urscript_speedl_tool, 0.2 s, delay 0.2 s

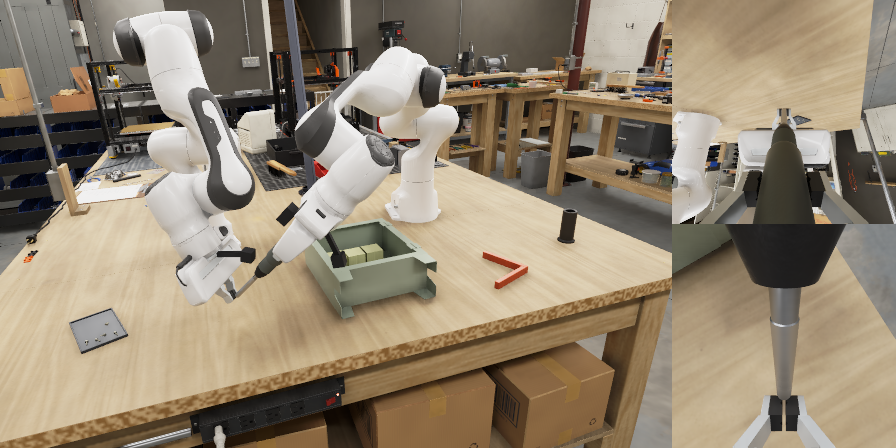R -257 491 846, 42 90 -9, -22 0 -98, 2. L -124 372 815, -69 71 16, -23 0 -97, 37. Camera 582, -2 37 93, 100 5 0

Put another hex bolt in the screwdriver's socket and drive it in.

speedl(in_tool([0.000, 0.000, 0.000, 0.00, 0.00, 0.00]), a=5) # right
rq_move(202) # right
speedl(in_tool([0.000, 0.000, 0.000, 0.00, 0.00, 0.00]), a=5) # left
rq_move(169) # left
